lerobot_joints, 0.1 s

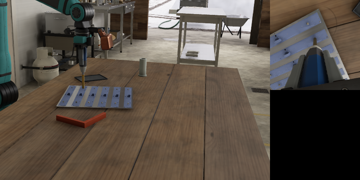R joints 31 -3 110 0 73 -16, 537 -284 139, 0 0 -100, 26 97 0, 31. Base. Camera 712 -1942 502, 4 96 -29, 100 -3 3
{"j1.pos": 30.8, "j2.pos": -3.2, "j3.pos": 109.7, "j4.pos": 0.0, "j5.pos": 73.0, "j6.pos": -16.0, "grip.pos": 28, "forward.pos": 0.0, "left.pos": 0.0, "turn_left.pos": 0.0}

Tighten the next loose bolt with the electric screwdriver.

{"j1.pos": 32.8, "j2.pos": -2.6, "j3.pos": 109.1, "j4.pos": 2.8, "j5.pos": 74.1, "j6.pos": -18.7, "grip.pos": 0, "forward.pos": -0.1, "left.pos": -0.2, "turn_left.pos": 0.0}
